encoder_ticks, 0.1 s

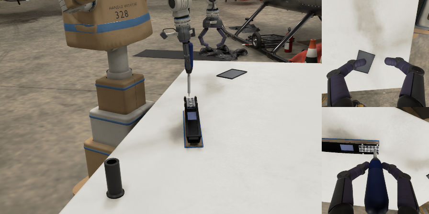R joints 109 14 -111 77 -72 17 34, 480 -165 201, 8 6 -99, -49 87 2, 26, tips 0 -21 145, 0 21 146. L joints 101 36 -99 104 -85 7 168, 390 258 171, 0 -1 -100, -98 -18 0, 40, tips 0 28 130, 0 -28 131. Torso joints 500. Base. Camera 1108 -1338 558, -51 78 -37, 85 53 -6
3287,2210,790,2924,1223,2245,2437,26,0,-21,145,0,21,146,3196,2454,924,3227,1082,2126,3959,40,0,28,130,0,-28,131,500,0,0,2048

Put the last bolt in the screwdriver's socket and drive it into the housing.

3277,2202,788,2915,1229,2240,2438,11,0,-5,139,0,-3,136,3196,2454,924,3227,1082,2126,3959,40,0,28,130,0,-27,130,500,0,0,2048
